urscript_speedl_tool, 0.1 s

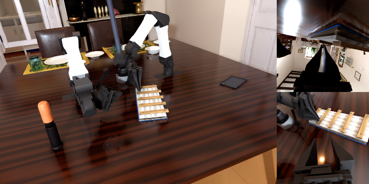R -134 444 873, 64 50 58, 66 3 -75, 45. L -31 502 998, 34 51 -79, 92 2 40, 6. Camera 542, -3 46 89, 100 7 0

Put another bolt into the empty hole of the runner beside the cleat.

speedl(in_tool([0.000, 0.000, 0.000, 0.00, 0.00, 0.00]), a=5) # right
rq_move(103) # right
speedl(in_tool([0.000, 0.000, 0.000, 0.00, 0.00, 0.00]), a=5) # left
rq_move(255) # left
